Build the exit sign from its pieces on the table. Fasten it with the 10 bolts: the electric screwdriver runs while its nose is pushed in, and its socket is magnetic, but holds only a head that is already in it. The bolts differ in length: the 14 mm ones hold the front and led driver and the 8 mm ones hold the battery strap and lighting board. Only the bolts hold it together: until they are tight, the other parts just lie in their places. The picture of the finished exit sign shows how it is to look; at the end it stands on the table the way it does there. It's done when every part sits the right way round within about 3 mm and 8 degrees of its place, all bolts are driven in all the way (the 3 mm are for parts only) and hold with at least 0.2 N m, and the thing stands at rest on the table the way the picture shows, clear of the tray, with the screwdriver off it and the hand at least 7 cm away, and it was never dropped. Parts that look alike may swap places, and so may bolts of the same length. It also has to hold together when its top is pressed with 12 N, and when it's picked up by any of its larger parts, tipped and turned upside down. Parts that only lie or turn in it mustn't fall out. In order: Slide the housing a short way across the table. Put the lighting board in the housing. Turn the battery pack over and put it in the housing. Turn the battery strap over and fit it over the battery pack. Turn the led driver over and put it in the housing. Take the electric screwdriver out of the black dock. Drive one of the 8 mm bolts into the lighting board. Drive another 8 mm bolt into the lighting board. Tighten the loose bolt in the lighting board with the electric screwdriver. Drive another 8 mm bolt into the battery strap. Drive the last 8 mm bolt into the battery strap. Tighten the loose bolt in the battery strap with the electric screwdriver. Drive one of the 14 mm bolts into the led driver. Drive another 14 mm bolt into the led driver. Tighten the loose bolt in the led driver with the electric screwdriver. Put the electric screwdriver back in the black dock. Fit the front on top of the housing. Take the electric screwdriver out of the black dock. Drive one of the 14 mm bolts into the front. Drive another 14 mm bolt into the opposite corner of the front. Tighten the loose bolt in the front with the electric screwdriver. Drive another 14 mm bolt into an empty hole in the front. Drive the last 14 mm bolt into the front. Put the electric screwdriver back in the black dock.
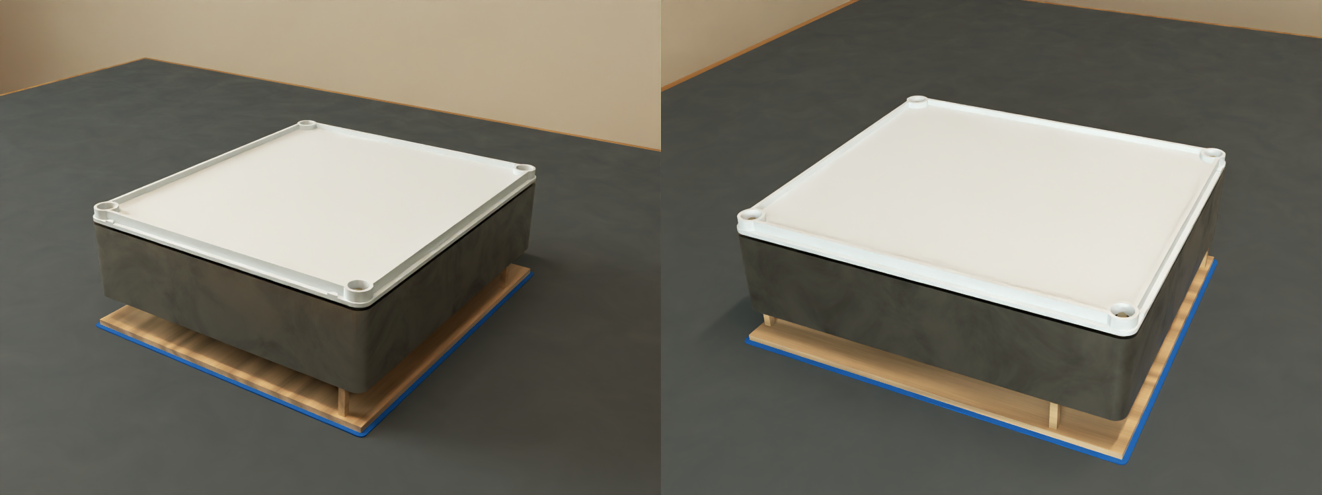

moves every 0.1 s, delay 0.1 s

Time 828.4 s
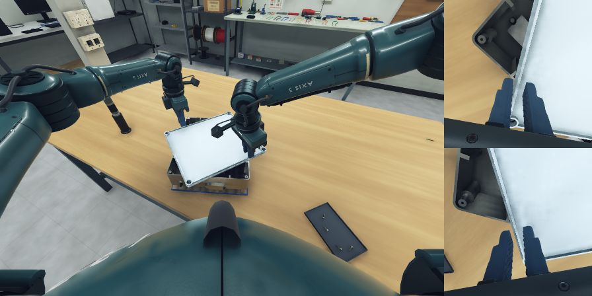C547 R523599334516598508453500588014e576510305 L461600372501600500547499412014e423536308 E500548

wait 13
R500502500 L500502500
R499504500 L500504501
R500507499 L500506501
R501509498 L500508501
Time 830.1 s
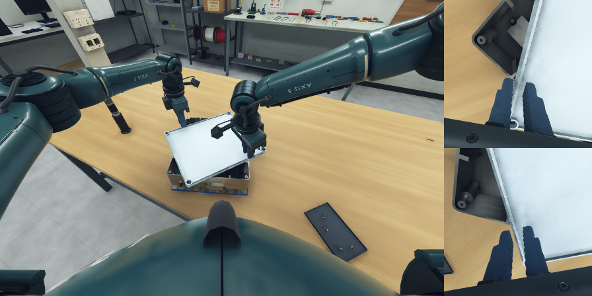C547 R522600334516598508453500588014e576511305 L461601373501600500547499412014e423536308 E500548

R501510498 L501509500
R501508498 L501508499
R500506499 L501506499
R500504499 L501504500
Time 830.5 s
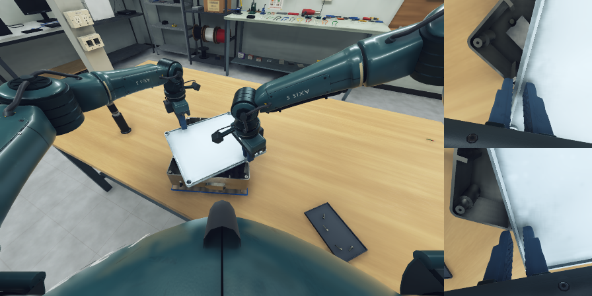C547 R523604333516598508453500588014e575512306 L462604373501600500547499412014e424538309 E500548

hold
hold
R499503500499500500486 L501502500500500500486
hold
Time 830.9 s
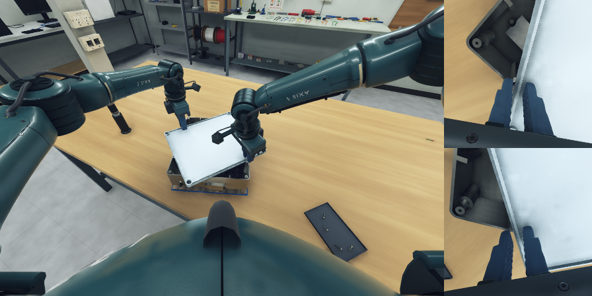C547 R523604333516598508453500588014e575513306 L462605373501600500547499412014e424539309 E500548

hold
R501503498 L499502501
L500502501500500500500
hold
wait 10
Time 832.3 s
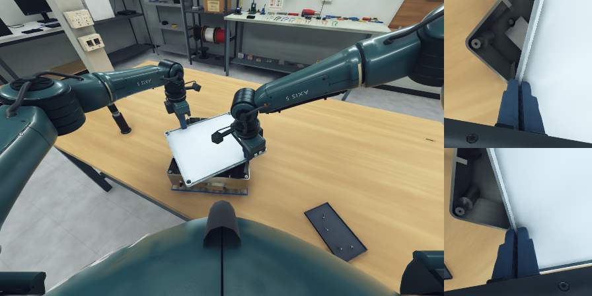C547 R523604333516598508453500588002e575513306 L462605373501600500547499412003e424539309 E500548

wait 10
R501501499 L499501501
R501499500 L499498500
R502495501500498500500 L499494499500499500500
R503490504500497500500 L498490497500497500500
R506487507500494500500 L497487493500494500500
